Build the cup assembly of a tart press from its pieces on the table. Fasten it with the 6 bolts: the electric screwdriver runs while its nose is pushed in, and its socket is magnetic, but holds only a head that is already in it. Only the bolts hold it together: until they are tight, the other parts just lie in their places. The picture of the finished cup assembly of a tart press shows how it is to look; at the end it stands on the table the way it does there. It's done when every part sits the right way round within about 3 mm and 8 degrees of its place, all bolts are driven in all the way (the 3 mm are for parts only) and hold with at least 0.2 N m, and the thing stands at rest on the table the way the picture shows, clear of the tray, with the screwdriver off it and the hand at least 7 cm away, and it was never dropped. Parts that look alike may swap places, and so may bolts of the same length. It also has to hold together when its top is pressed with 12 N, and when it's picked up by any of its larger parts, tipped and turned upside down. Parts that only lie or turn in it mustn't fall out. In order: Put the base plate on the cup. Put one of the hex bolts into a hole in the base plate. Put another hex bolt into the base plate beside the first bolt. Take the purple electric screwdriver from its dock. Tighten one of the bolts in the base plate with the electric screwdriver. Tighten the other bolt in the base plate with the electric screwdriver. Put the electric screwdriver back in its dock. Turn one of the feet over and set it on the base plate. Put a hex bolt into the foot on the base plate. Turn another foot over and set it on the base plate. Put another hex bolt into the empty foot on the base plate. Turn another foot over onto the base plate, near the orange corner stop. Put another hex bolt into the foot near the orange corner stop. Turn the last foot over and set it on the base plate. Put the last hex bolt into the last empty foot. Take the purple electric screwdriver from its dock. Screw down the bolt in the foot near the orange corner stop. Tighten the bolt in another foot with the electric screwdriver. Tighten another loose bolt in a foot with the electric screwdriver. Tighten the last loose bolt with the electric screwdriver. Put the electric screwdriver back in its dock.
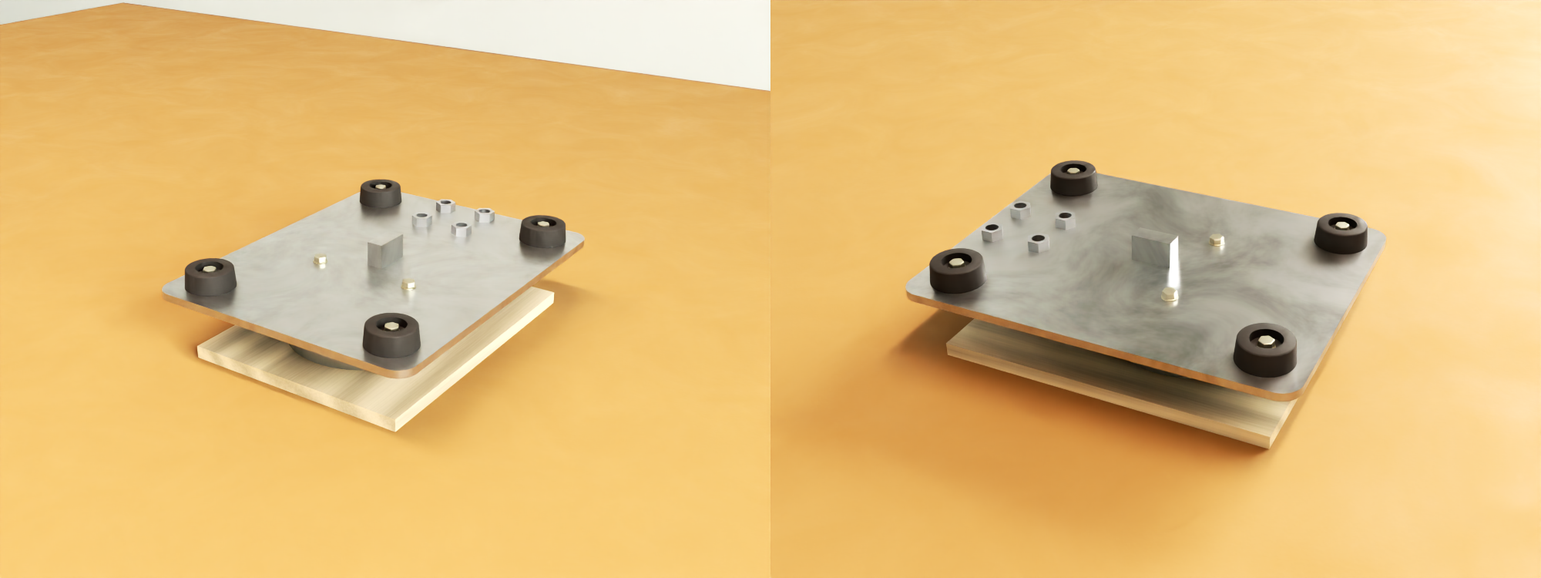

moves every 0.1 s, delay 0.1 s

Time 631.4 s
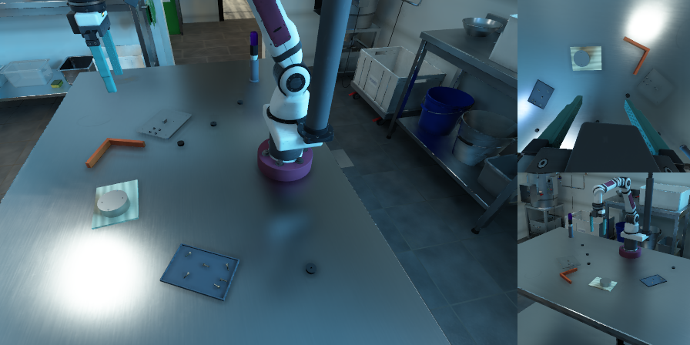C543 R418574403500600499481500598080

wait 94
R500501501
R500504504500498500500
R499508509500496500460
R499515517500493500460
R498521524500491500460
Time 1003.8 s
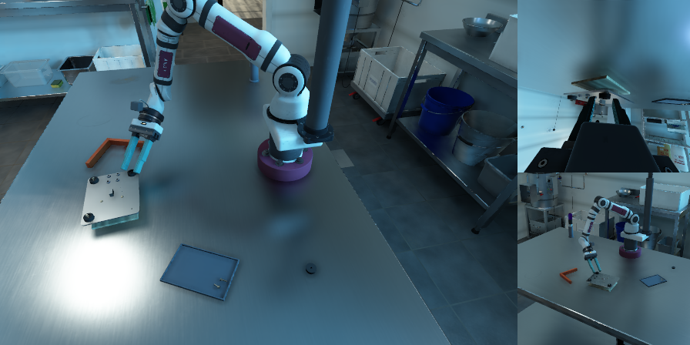C543 R409635395473554420595499467032

R501490504
R500494502
hold
R500499500
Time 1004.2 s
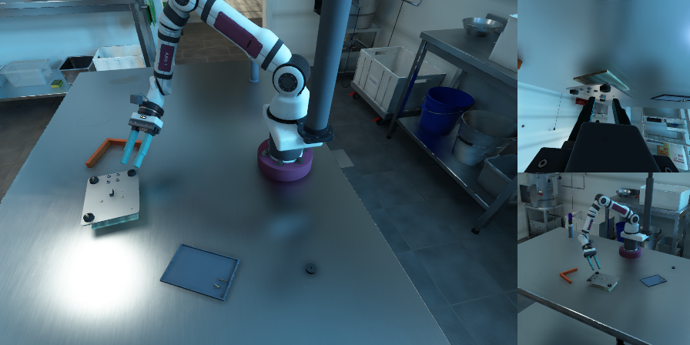C543 R410632396473554420595499467032

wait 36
R502500496501499500500
R505499491503497499484
R511499481505494499500
R516499472506492499500
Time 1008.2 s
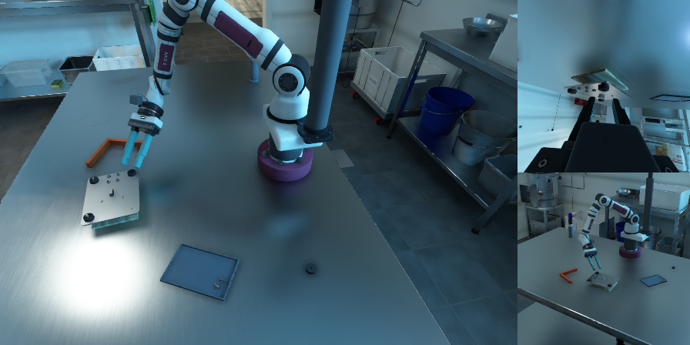C543 R411632394475556421595499469032

R523500463508489499500
R528501458510487499500
R532502457512486499500
R534502458512485500500
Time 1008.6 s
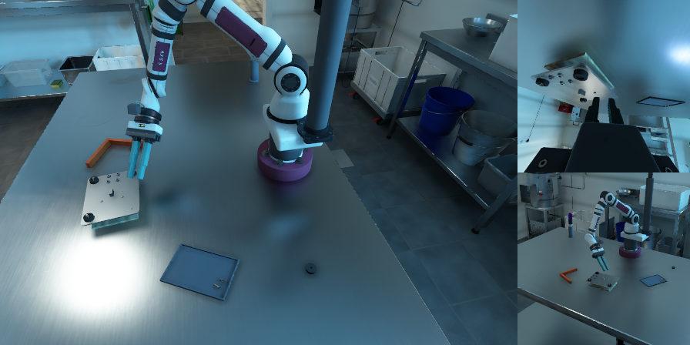C543 R420632380486565425599501483016

R534502462512485500500
R533503465512484500500
R532503469512484501500
R532502472512484502500
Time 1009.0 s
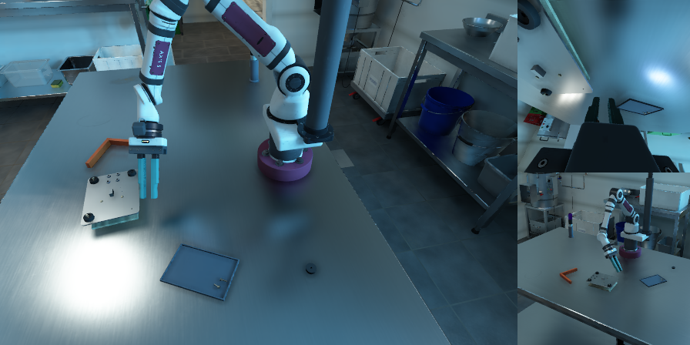C543 R434633364501578437600503504016

R531503474512485502500
R529503475512485503500
R527504475512484503500
R526505476511484504500
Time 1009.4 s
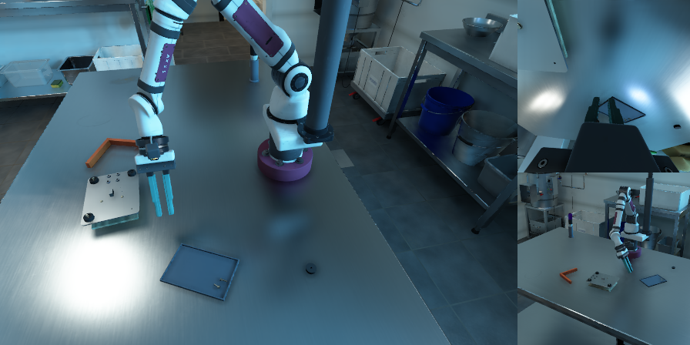C543 R446634353509588453596504526016

R525506476511485504500
R524505476511485505500
R524505475511485505500
R523505474510485506500
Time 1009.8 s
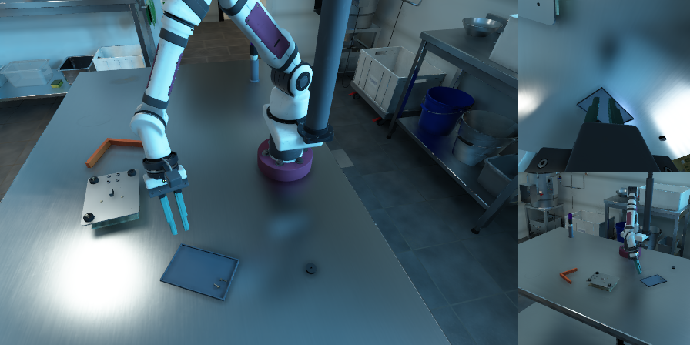C543 R457637344512595471588504547016

R523506473510485506500
R523508473510485507500
R524509471509485507500
R525508469508485508500
